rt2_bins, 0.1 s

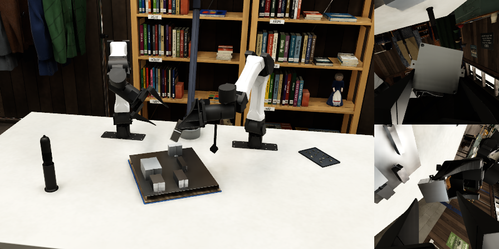R 379 -63 250, 18 86 -48, -43 51 75, 75. L 417 18 221, 25 -96 -7, 87 20 45, 74. Camera 1689 208 791, -91 -12 -40, -14 99 2

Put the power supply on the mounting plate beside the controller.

0 128 128 128 128 128 128 0 120 120 131 124 126 117 24
